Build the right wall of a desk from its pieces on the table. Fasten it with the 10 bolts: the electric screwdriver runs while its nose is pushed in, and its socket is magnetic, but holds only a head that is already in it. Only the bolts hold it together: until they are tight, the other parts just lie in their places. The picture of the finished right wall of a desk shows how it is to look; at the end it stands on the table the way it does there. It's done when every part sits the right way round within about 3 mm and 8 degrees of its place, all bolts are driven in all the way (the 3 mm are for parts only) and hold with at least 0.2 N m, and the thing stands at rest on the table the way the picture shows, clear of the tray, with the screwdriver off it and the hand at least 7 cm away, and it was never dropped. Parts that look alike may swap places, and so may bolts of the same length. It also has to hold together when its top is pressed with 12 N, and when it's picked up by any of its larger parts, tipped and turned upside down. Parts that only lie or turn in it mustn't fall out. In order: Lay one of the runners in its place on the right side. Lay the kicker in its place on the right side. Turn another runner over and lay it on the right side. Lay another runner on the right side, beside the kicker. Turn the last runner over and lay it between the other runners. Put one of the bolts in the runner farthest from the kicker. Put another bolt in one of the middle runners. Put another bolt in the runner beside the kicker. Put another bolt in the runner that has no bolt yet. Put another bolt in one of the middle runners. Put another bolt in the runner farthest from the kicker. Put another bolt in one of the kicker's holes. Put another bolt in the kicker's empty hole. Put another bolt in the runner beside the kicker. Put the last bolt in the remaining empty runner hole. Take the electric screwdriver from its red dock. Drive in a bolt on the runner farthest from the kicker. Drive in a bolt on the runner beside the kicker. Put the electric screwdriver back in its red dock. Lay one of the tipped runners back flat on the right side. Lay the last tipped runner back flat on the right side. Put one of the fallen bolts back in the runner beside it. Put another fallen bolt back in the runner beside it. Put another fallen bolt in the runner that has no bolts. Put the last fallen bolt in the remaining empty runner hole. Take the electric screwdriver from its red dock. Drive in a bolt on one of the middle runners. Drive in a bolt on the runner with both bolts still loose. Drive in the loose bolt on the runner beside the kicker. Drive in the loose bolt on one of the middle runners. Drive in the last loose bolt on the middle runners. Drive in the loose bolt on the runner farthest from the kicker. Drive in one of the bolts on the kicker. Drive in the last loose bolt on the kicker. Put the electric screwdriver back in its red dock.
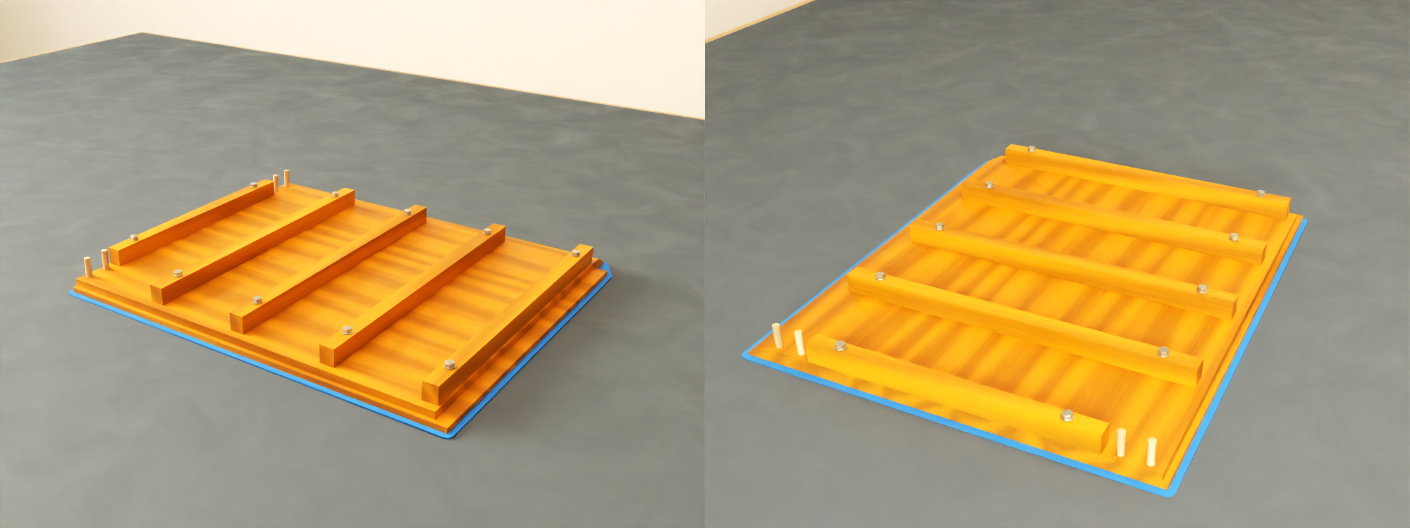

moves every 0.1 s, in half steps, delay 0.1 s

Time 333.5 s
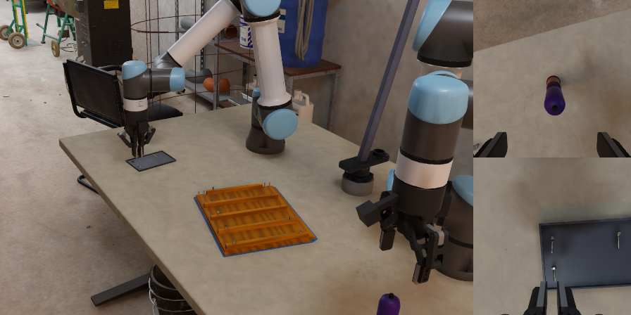C526 R426686637500600500582500557010 L572628416500600500469500595085

R494508511485500489500
R491512516478500485500
R490514519473500481500
R488514519471500480500
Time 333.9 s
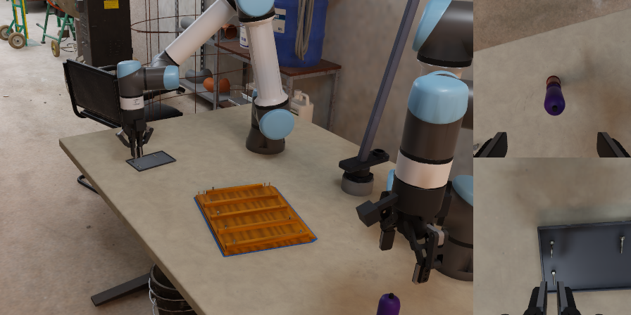C526 R424687639508599489582500557010 L572628416499600500469500595085

R488512519471498480500
R488512519471498480500
R486512520471500480500
R485514519473502481500
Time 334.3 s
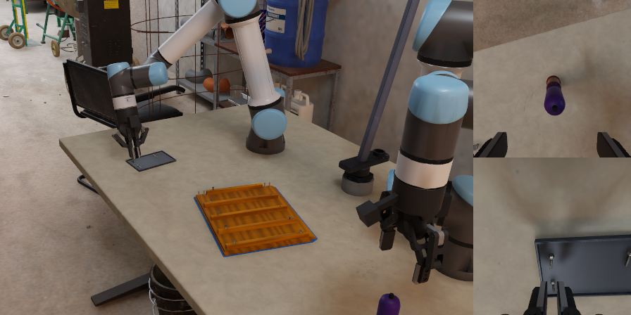C526 R422690643522592469582500558010 L572628416499600500469500595085

R489512515477500483500
R494512514481500485500
R495514510486500491500
R497514503493500495500
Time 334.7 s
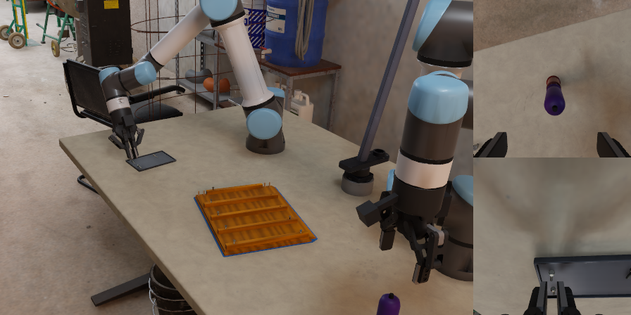C526 R420692647533582453582500557010 L572628416499600500469500595085

R499510501
R500506500
hold
hold
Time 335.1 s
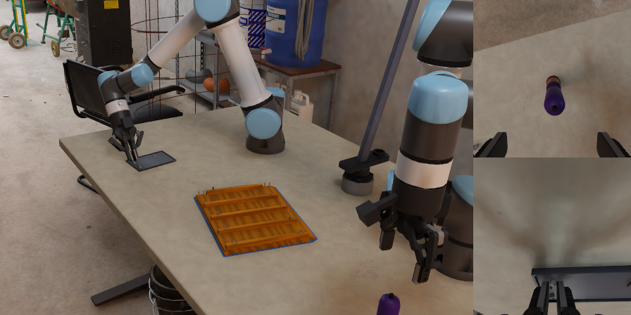C526 R419694647535580450582500557009 L572628416500600500469500595085

hold
R499502499500500500495
R499502499500500500495
hold
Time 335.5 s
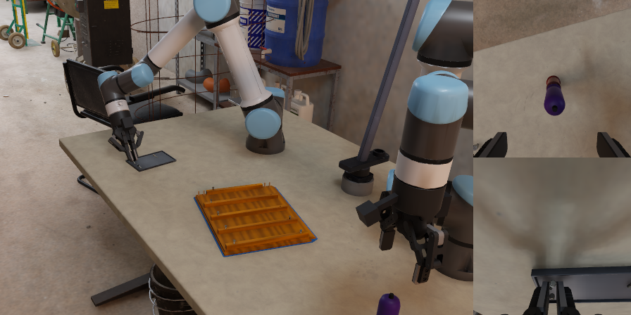C526 R419695647535580450582500557007 L572628416500600500469500595085

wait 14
R499496499
R499486499
R500470497
R507460496503500503500
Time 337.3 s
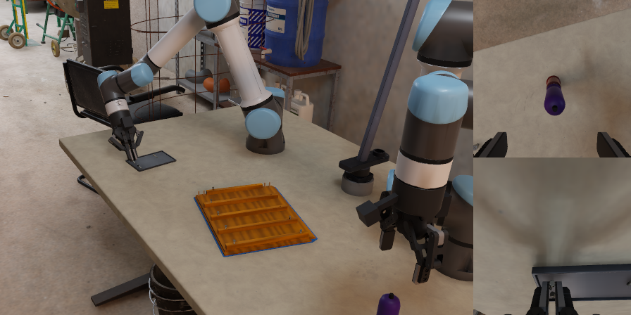C526 R419693647535580450582500557006 L572628416500600500469500595085

R519458491507502505500
R534462484512502508500
R555472475519504512500
R576482468526506517500
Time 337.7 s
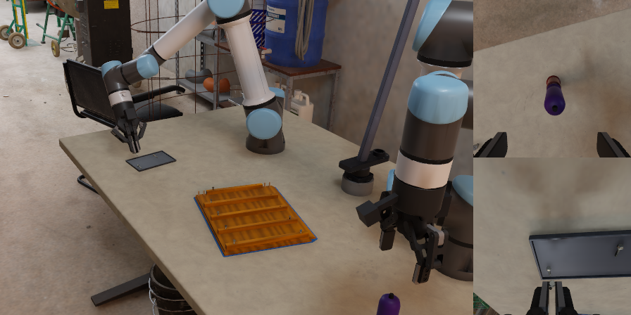C526 R423685645531583454583500556006 L572628416500600500469500595085

R586488464529506520500
R592490462531506520500
R594490462531508520500
R595488459531508520500
